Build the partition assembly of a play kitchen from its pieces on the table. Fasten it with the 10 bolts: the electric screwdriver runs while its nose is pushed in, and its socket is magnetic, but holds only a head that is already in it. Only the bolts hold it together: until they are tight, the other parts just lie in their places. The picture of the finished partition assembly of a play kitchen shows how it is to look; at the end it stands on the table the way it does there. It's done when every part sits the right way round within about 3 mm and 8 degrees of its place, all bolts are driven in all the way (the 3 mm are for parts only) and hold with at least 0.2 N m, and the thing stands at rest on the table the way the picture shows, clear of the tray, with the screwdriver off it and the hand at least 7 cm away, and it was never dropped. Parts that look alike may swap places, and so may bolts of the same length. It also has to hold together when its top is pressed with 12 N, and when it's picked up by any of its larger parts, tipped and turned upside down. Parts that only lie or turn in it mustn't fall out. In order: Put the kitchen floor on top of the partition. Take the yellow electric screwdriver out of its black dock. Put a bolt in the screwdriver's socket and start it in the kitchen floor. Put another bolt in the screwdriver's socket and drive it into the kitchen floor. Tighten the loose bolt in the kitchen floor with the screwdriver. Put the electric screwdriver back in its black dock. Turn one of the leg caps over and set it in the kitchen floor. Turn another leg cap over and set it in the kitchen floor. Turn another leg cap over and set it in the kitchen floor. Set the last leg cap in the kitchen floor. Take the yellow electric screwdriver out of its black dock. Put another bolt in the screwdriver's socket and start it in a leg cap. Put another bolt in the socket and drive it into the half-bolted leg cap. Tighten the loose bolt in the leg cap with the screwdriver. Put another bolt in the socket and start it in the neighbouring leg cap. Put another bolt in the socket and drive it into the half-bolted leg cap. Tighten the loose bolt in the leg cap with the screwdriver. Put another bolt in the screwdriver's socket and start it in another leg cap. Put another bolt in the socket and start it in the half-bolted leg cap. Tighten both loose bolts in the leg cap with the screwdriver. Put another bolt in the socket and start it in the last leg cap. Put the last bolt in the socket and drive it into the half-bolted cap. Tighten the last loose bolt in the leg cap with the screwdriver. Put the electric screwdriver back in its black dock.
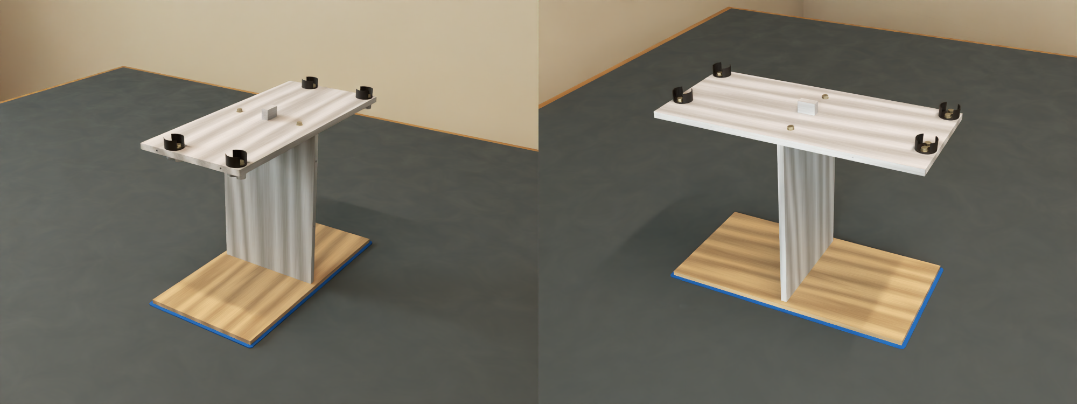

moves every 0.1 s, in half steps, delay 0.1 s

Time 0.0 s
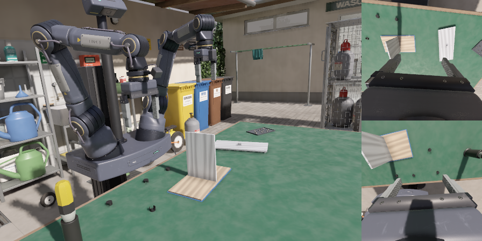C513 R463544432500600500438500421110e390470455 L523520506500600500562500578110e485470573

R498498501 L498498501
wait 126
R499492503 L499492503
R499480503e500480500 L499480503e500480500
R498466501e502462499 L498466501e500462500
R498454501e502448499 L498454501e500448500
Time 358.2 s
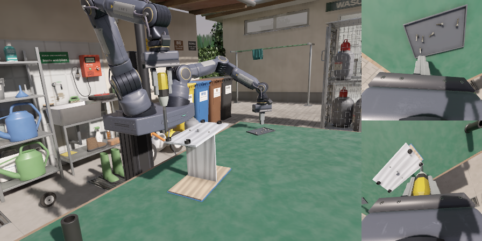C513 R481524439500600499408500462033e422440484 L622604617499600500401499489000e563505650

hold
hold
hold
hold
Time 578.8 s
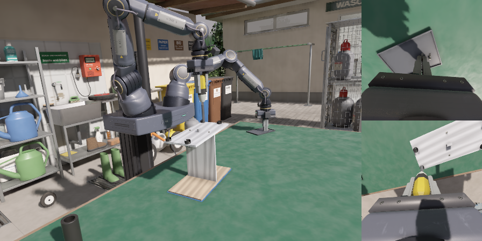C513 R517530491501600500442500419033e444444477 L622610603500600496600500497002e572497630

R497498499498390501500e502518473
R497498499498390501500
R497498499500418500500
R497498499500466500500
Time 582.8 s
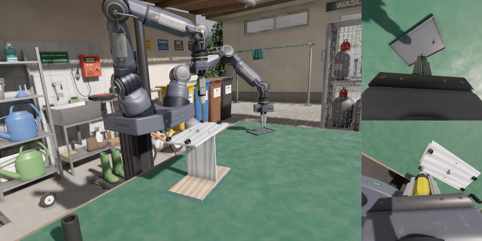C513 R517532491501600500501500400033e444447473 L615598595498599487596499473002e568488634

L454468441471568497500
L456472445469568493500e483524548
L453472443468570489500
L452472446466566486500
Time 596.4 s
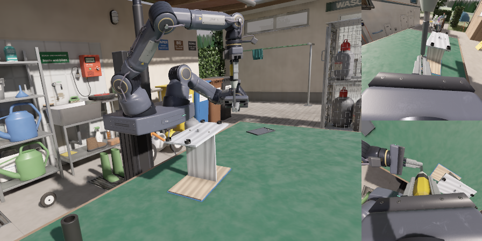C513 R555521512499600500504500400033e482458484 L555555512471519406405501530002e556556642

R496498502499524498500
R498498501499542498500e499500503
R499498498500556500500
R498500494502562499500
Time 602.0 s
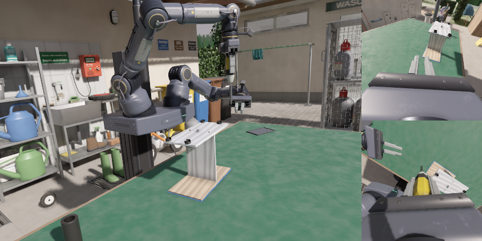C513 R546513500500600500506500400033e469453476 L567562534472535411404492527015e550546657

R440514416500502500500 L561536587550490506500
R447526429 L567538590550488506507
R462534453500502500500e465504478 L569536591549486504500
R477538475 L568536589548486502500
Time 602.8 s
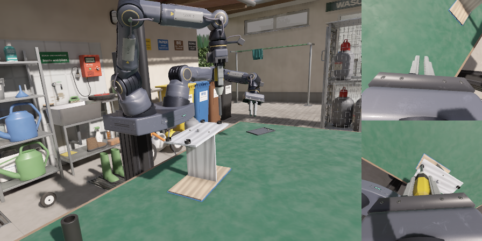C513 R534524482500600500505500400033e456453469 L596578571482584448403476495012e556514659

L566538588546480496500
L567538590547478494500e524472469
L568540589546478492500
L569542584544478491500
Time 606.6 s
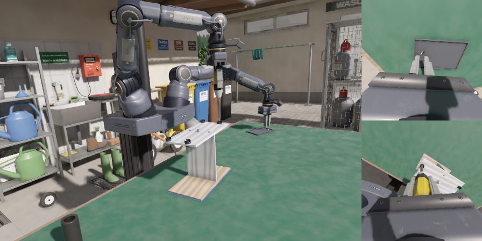C513 R532526481500600500505500400033e455453469 L627604608498600503409499458012e567513645

R493510499
R498504501
R498500501
hold
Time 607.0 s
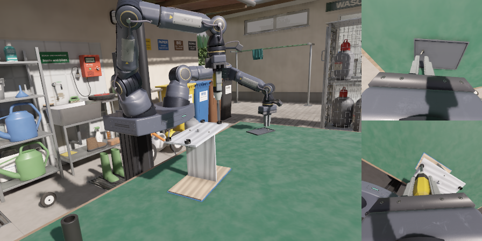C513 R532528481500600500505500400033e456453469 L627604608498600503409499458012e567513645

R497500499
hold
hold
hold
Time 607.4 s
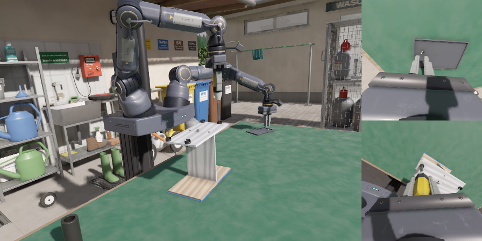C513 R532528481500600500505500400033e456454469 L627604608498600503409499458012e567513645

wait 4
R496498500
R494494500
R492494501
R491494504
R491498504
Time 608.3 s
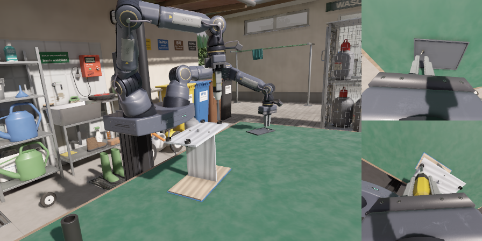C513 R531528481500600500505500400033e455453469 L627604608498600503409499458012e567513645

R494500500
R497502499
hold
R497502499
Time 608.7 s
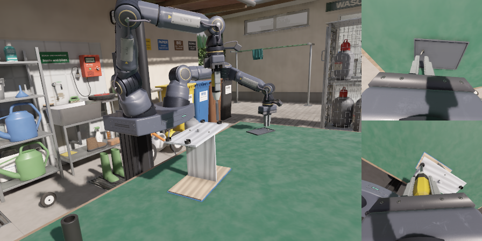C513 R531528482500600500505500400033e455453469 L627604608498600503409500458012e567513645

hold
hold
hold
R498502501
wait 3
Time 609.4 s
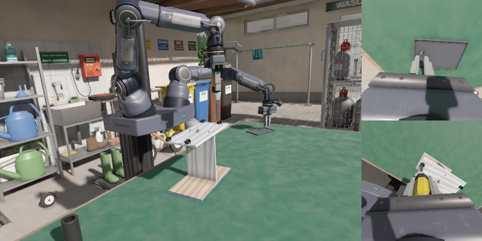C513 R531528482500600500504500400033e455453469 L627604608498600503409499458012e567513645

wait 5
R496500502
R496498502
R494498500
R493500499
R497500497
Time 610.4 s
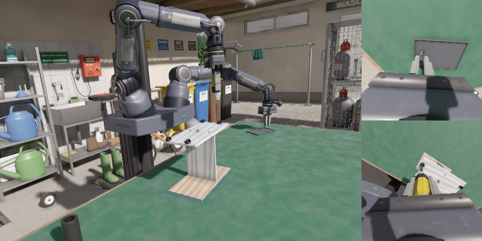C513 R530528482500600500505500400033e454453469 L627604608498600503409499458012e567513645

R499500498
R500500500
R499500503
R496500502
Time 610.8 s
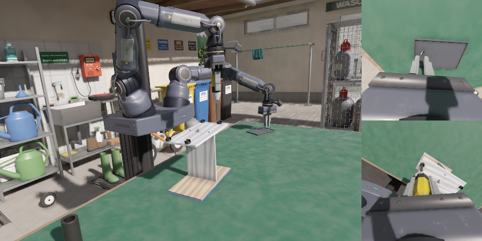C513 R531528482500600500505500400033e455453469 L627604608498600503409500458012e567513645

R494500500
R495500498
R497500497
hold
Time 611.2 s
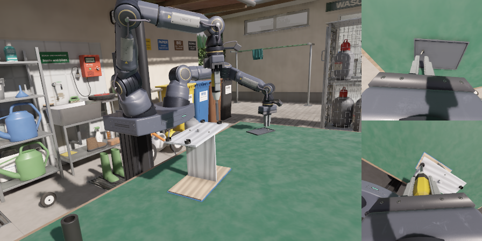C513 R530528482501600500505500400033e454453469 L627604608498600503409499458012e567513645

R498500501
R498502501
hold
hold
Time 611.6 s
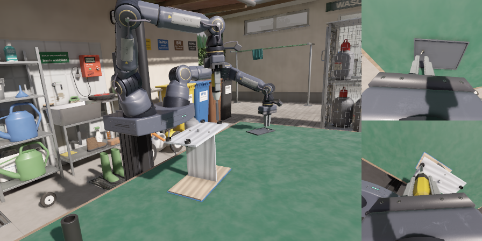C513 R531528482500600500505500400033e455453469 L627604608498600503409499458012e567513645

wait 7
R497500499
R497498497
hold
R499498498
R499498503
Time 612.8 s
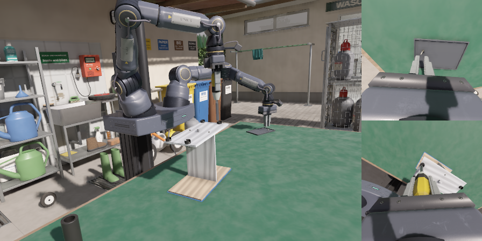C513 R531528482500600501505501400033e455453469 L627604608498600503409499458012e567513645

R498498505
R493496503
R493496499
R496496495
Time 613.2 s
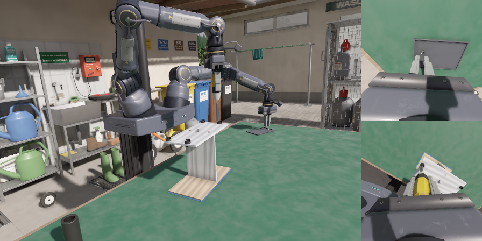C513 R530528482500600500505500400033e454453469 L627604608498600503409499458012e567513645

R500496496
R502498499
R502498504
R499500503
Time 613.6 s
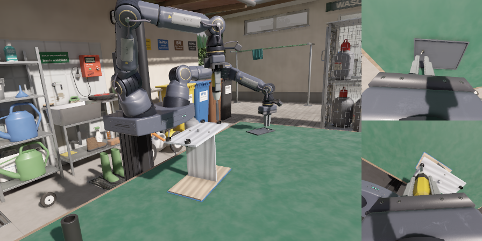C513 R531528482500600500505500400033e455453469 L627604608498600503409500458012e567513645

R496500500
hold
hold
R496502502
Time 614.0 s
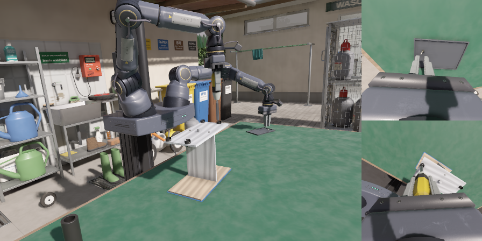C513 R531528482500600500505500400033e455453469 L627604608498600503409499458012e567513645

hold
hold
R497500499500500500500
hold
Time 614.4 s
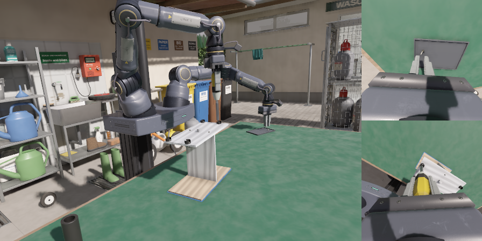C513 R531528482500600500505500400033e455453469 L627604608498600503409499458012e567513645

hold
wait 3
R500500500
R500498500
R498498501
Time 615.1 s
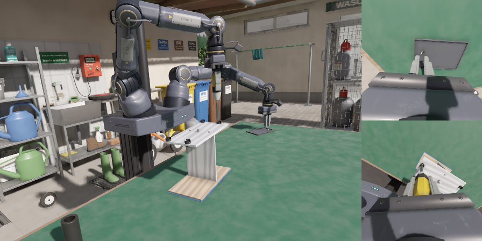C513 R531528482499600500505500400033e455453469 L627604608498600503409499458012e567513645

R494498502
R493498499
R494498496
R498498494
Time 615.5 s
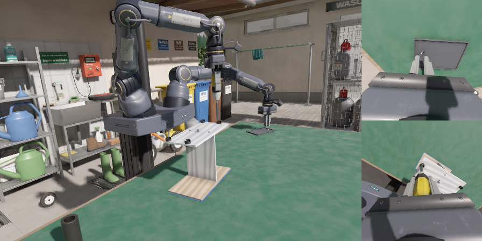C513 R531528482500600500505500400033e454453469 L627604608498600503409499458012e567513645

R501500497
R501500502
R498500505
R494500502
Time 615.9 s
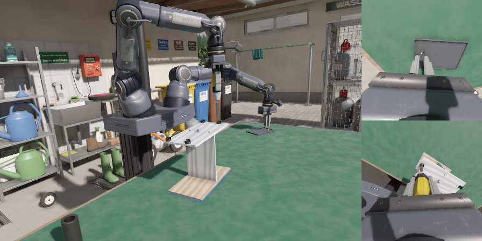C513 R531528482500600499504499400033e455453469 L627604608498600503409500458012e567513645

R491500499
R493500499
R496500500
R498500501
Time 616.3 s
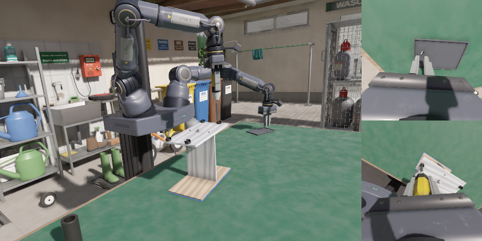C513 R531528482501600500505500400033e454452469 L627604608498600503409499458012e567513645

R498502501
hold
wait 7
R497500503
R494498507
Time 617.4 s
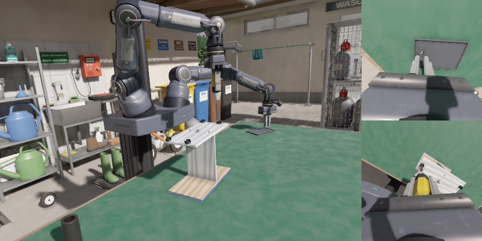C513 R531528482500600499504499400033e455452469 L627604608498600503409499458012e567513645

R493498505
R495498498
R498498496
R501500497
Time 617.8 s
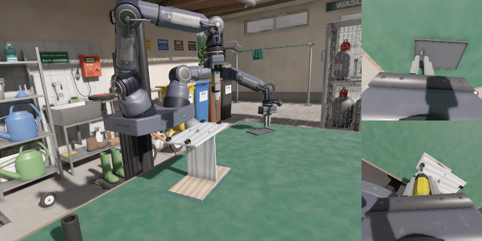C513 R530528482500600500505500400033e454452469 L627604608498600503409499458012e567513645

R501500502
R499500503
R494498502
R493500499
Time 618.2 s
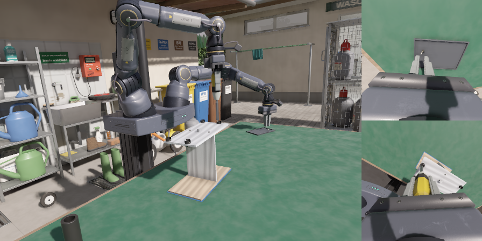C513 R531528483500600499505499400033e455452470 L627604608498600503409499458012e567513645

R494500496
R498500494e504504490
hold
hold
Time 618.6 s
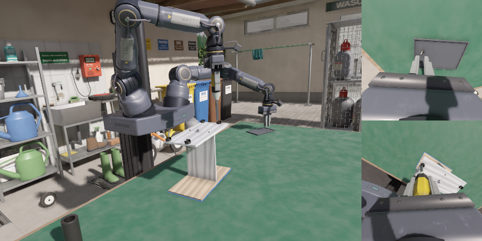C513 R531528482500600500505500400033e455453468 L627604608498600503409499458012e567513645

R496500500
R496498502
hold
hold
hold
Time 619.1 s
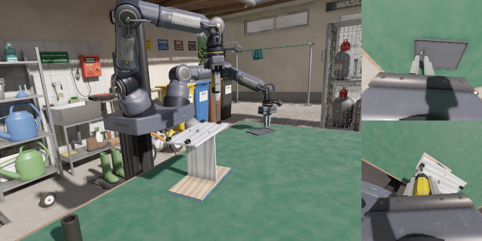C513 R530529482500600500505500400033e455453468 L627604608498600503409499458012e567513645

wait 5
R497500499
R497502499
R497504499
R498504501
hold
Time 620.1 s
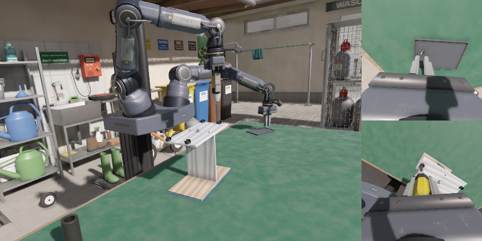C513 R531530482500600500505500400033e455453468 L627604608498600503409499458012e567513645

R498500501
R497500499
hold
R496500500
hold
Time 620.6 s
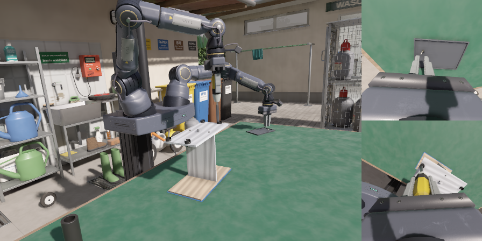C513 R531530482500600500505500400033e455453468 L627604608498600503409499458012e567513645

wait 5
R497502499
R497504499
R497506499
R497506499
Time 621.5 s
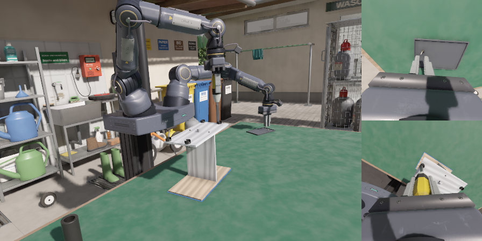C513 R531530482500600500505500400033e455453468 L627604608498600503409499458012e567513645

R497506499
R497506499
hold
hold
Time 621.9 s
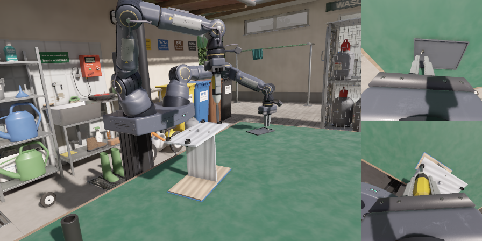C513 R531531482500600500505500400033e456453468 L627604608498600503409499458012e567513645

hold
R496506500
hold
hold
